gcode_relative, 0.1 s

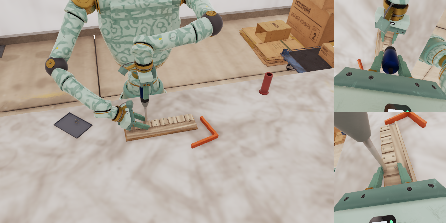R 473 -60 793, -1 81 -59, 100 1 0, 40. L 461 -51 957, 0 -2 -100, -100 -1 0, 37. Base. Camera 1365 -165 1711, -71 16 -69, 22 98 0

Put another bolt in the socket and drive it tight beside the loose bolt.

T1 G91 G1 X0.0 Y0.0 Z0.0 A0.0 B0.0 C0.0 S0.4
T2 G91 G1 X7.3 Y0.1 Z0.3 A0.0 B0.0 C0.0 S27.0
